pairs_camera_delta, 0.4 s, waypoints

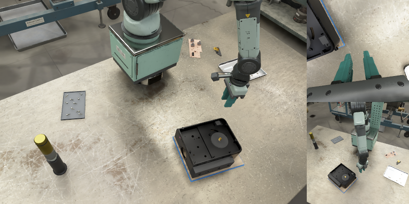R 301 -5 936, -7 60 80, -11 -80 59, 28. Camera 829, 8 -60 -80

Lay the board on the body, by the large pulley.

position x=+9 y=-81 z=+60 rotation rx=+2.4 ry=-20.4 rz=-26.9
